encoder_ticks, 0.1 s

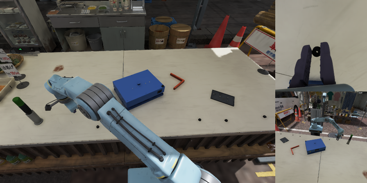R joints -51 63 -1 51 -21 77 74, 501 535 82, 1 -1 -100, 71 71 0, 16. Torso joints 476. Base. Camera 20 183 704, 69 -4 -72, -6 -100 0
1466,2768,2033,2633,1814,2923,2886,16,476,0,0,2048

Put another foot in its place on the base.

1467,2769,2034,2632,1813,2923,2885,11,476,0,-30,2048
